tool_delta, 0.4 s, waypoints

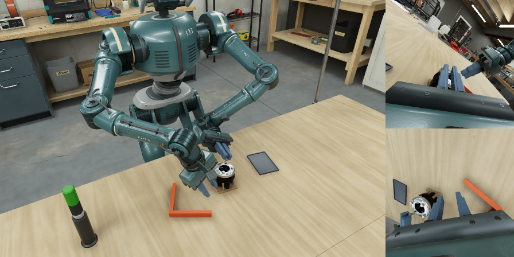R 22 641 617, 33 94 11, -63 30 -71, 30. L 86 619 745, 30 0 -95, -87 -41 -27, 8. Base. Camera 721, -3 56 83, 100 5 0

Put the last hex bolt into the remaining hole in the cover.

R500500500 L499497500500500500496
